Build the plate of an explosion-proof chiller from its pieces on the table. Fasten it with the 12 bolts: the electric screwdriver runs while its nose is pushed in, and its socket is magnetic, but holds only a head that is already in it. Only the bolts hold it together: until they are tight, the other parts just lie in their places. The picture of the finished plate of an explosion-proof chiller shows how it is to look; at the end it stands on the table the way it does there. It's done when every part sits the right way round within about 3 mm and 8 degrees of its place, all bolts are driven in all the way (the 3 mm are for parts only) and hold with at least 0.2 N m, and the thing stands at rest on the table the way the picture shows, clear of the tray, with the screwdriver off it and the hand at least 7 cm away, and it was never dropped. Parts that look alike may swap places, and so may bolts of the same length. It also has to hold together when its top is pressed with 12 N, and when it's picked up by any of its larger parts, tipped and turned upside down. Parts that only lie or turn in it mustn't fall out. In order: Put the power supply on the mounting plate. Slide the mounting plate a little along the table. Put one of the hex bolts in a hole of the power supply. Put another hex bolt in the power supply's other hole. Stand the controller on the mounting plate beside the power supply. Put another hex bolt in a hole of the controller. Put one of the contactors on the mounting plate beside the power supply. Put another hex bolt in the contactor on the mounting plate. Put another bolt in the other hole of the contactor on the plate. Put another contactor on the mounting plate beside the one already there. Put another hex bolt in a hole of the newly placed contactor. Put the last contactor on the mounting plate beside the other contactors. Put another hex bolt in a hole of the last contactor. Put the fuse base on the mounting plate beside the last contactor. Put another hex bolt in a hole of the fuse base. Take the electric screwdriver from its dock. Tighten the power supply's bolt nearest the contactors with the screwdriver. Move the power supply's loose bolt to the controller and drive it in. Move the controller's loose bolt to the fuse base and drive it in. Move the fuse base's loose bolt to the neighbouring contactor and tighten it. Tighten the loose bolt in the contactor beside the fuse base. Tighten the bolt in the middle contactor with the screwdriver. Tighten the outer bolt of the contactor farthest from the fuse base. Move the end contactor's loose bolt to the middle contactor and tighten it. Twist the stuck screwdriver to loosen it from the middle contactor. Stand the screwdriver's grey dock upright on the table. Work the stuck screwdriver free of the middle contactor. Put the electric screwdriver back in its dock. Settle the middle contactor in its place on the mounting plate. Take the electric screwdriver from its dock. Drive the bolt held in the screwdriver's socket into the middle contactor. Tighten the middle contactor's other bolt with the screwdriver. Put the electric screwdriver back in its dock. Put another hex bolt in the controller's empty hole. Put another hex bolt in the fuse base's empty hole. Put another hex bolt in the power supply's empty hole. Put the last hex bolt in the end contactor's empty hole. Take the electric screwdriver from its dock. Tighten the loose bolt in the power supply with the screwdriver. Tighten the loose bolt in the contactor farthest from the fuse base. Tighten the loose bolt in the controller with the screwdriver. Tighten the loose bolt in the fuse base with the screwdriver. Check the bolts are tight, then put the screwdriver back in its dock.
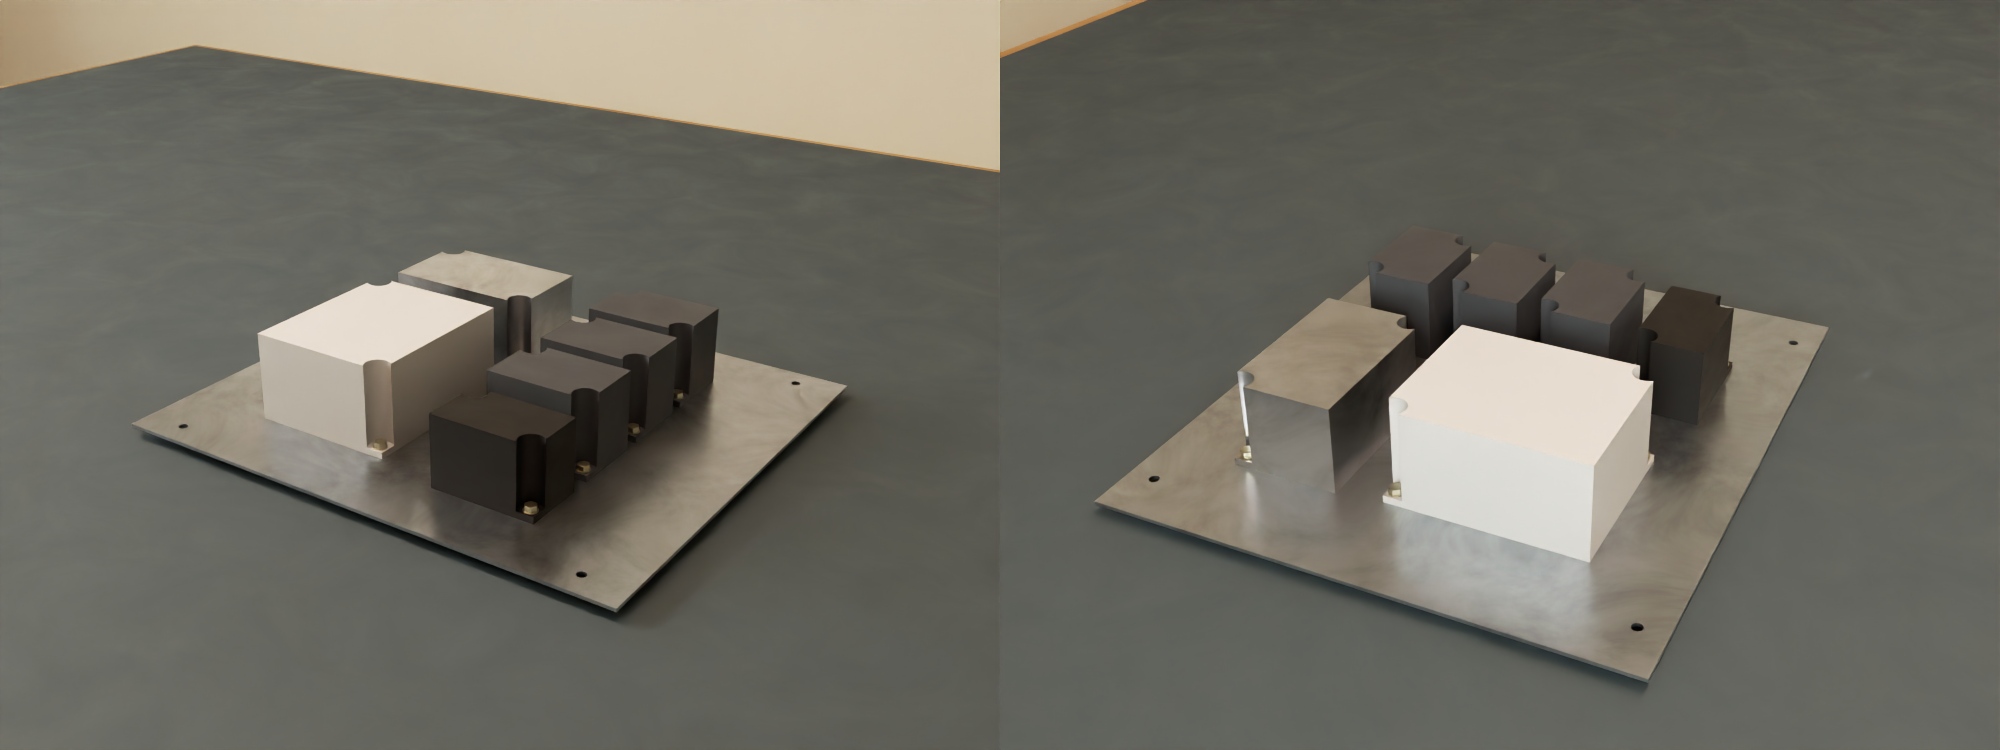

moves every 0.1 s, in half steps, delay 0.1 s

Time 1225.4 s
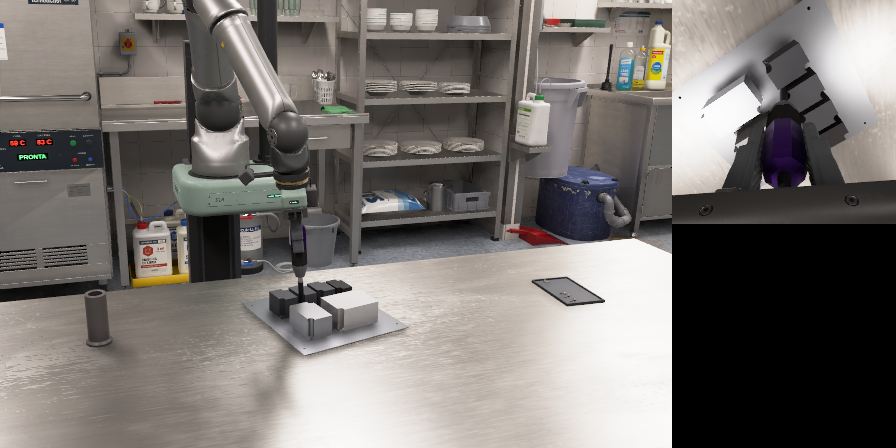C517 R483612575510599511489490599031e433490612

hold
hold
hold
hold
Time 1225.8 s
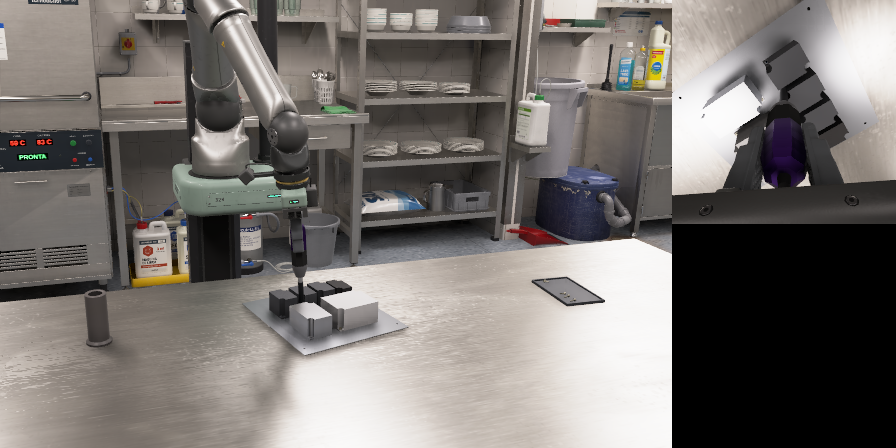C517 R483612575509599511489490599030e434490612

hold
R498498501
R498500501
hold
